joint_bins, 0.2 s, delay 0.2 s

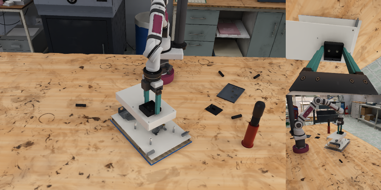R joints 5 37 83 -19 71 29, 458 -38 154, -1 1 -100, 80 60 0, 61. Camera 1276 -46 815, -80 -3 -60, -4 100 0

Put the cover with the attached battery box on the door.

128 132 129 130 122 130 162
